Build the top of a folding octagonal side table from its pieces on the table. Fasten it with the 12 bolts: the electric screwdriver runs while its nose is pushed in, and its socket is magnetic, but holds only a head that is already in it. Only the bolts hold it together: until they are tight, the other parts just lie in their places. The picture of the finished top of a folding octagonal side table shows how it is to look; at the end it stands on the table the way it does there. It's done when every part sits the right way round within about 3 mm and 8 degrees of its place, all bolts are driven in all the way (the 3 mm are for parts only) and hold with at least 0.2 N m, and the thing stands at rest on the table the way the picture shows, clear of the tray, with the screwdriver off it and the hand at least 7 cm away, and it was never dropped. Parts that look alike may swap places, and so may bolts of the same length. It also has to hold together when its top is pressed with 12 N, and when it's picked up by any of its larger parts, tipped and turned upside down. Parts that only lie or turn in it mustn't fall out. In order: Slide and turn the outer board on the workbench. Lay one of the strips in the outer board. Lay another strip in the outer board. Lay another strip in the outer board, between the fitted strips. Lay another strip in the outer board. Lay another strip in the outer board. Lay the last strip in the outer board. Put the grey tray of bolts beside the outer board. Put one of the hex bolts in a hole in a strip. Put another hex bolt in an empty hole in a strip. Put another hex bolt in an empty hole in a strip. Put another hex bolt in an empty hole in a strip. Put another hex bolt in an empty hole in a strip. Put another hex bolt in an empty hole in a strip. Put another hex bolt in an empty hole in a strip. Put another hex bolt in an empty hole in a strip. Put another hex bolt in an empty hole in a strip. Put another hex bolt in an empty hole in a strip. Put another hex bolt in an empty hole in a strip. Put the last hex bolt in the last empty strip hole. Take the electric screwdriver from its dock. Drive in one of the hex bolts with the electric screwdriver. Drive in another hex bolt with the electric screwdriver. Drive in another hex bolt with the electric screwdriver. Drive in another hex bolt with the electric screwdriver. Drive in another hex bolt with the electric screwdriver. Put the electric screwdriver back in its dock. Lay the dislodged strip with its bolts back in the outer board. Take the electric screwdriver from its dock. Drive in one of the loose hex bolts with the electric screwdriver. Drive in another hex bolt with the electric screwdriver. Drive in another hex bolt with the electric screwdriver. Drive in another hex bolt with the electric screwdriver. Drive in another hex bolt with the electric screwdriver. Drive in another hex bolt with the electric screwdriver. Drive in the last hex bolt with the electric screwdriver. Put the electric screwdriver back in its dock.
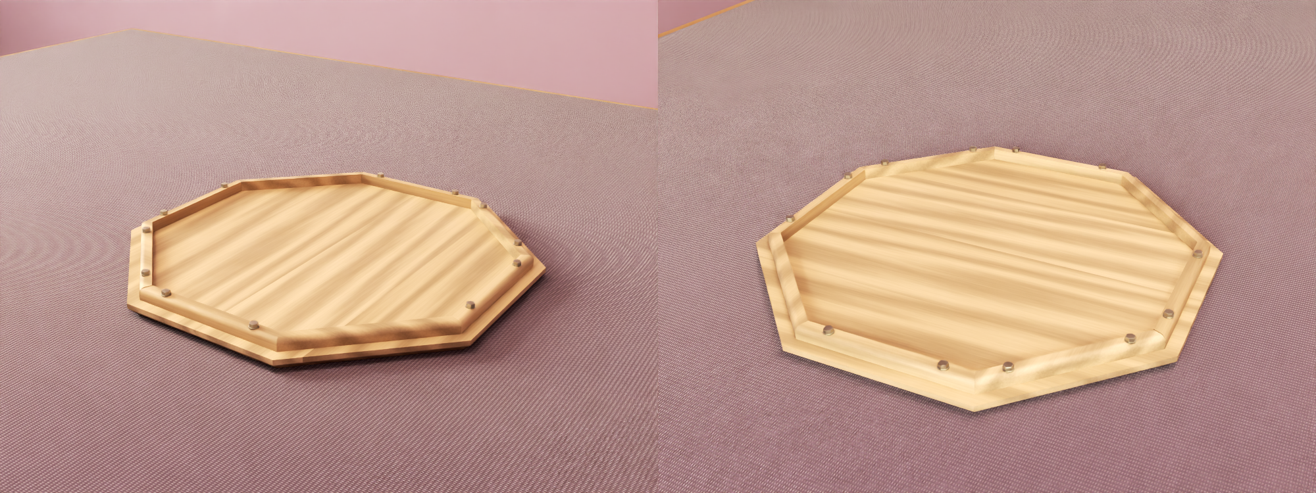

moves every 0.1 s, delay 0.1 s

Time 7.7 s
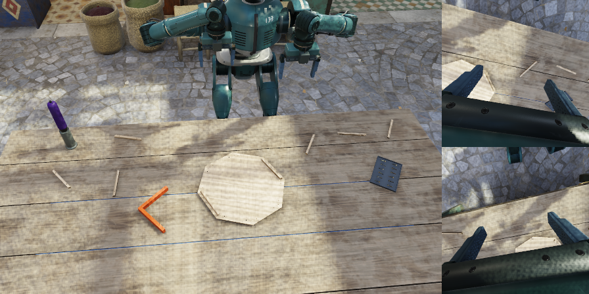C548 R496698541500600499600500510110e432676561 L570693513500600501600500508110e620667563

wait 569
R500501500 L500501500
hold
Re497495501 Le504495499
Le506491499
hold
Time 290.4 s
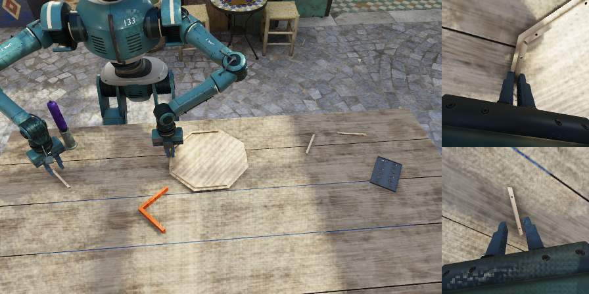C548 R349753447500600501433501426029e293674493 L452756468501600501599499511008e513677507

R500507500 L499508500
R501503500 L500503500
hold
hold
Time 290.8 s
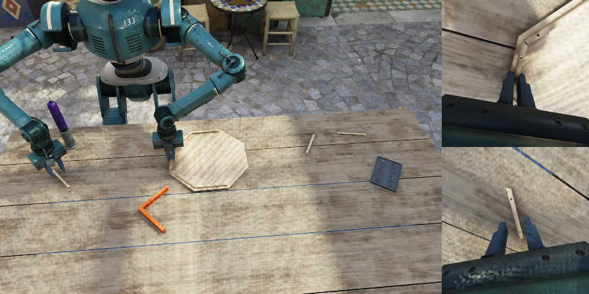C548 R349755447500600500433501426029e294675493 L451758468501600501599499511008e513678507

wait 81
L500501500
L501503501
L501505501
L501505500
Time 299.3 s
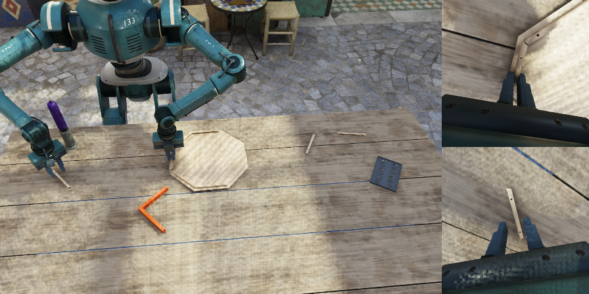C548 R349755447500600500433501426029e293675493 L452759469501600501599499511008e513679507

L500504499
L500504499
L500503500
L500502500
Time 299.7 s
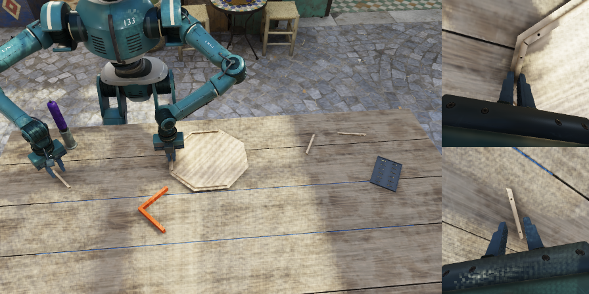C548 R349755447500600500433501426029e293675493 L452761468501600501599499511008e512680507

L501501500
hold
L501501501
L501501501
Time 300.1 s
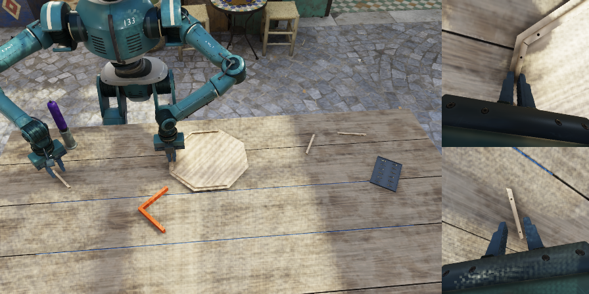C548 R349755447500600500433501426029e293675493 L452761469501600501599499511008e512680507

L501502501
L501502500
L500502500
L500503500
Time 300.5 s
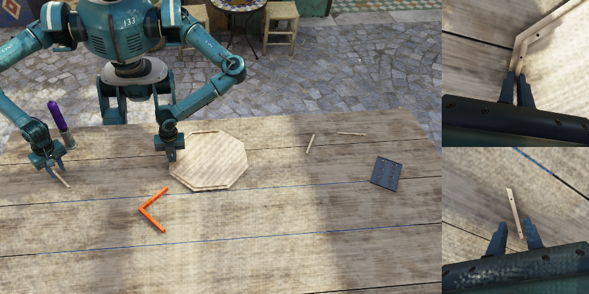C548 R349755447500600500433501426029e293675493 L452762469500600501599499511008e512680507

L500503500
L500503500
L500502500
L500501499
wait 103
L501501500500500500514
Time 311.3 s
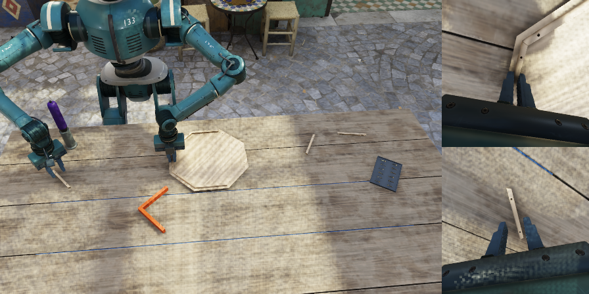C548 R349755447500600500433500426029e293675493 L452762469501600501599499511008e512680507

L501501500500500500512
hold
hold
R499501500500500500494 L499498500
R499504500 L499494500
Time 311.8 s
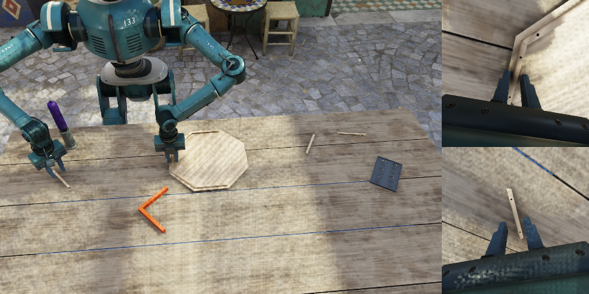C548 R349755447500600500433501426029e293675493 L452762469501600501599499511020e512680507

R499508501 L501488499
R499514501 L505480499500498500500
R499518501 L512475498500496500500
R499517501500499499500 L526475497501494500500
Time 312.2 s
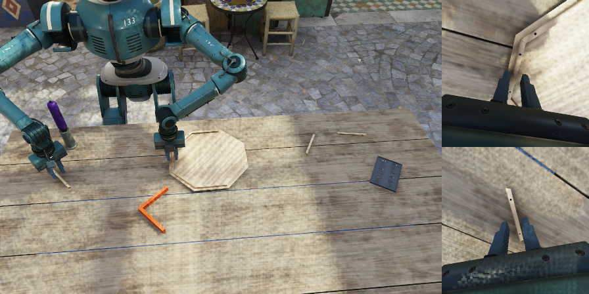C548 R349760447500600501433501426023e294677493 L455755468500600501599499514020e515677509

R500514500 L539478495501491500510
R500511500500500500500 L546480493500489500500
R500508500 L548481492500489500500
L549481491500489500500
